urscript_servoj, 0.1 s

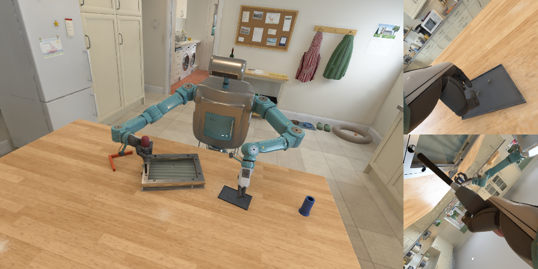R joints 81 29 -38 36 -43 76 6, 744 -216 967, 81 58 0, -58 81 5, 0, tips 35 62 103, 20 36 70, 6 35 69. L joints 91 43 -87 97 45 -69 68, 636 207 787, 0 0 -100, -100 -9 0, 4, tips 18 -34 106, 18 -61 108, 6 -44 74. Torso joints 170. Base. Camera 1406 153 1501, -86 -18 -48, -26 96 10
servoj([1.4173, 0.5110, -0.6629, 0.6346, -0.7478, 1.3337, 0.1080]) # right
rq_move(255) # right
set_thumb([0.035, 0.062, 0.103]) # right
set_index([0.020, 0.036, 0.070]) # right
set_middle([0.006, 0.035, 0.069]) # right
servoj([1.5902, 0.7423, -1.5107, 1.7008, 0.7855, -1.1974, 1.1895]) # left
rq_move(246) # left
set_thumb([0.018, -0.034, 0.106]) # left
set_index([0.018, -0.061, 0.108]) # left
set_middle([0.006, -0.044, 0.074]) # left
set_torso([0.170])
set_base([0.000, 0.000, 0.0000])

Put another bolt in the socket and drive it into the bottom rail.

servoj([1.4101, 0.5087, -0.6622, 0.6314, -0.7466, 1.3345, 0.0981]) # right
set_thumb([0.034, 0.065, 0.102]) # right
set_index([0.022, 0.047, 0.055]) # right
set_middle([0.006, 0.045, 0.058]) # right
servoj([1.5708, 0.7394, -1.5159, 1.6954, 0.7655, -1.1843, 1.1998]) # left
set_middle([0.006, -0.044, 0.075]) # left
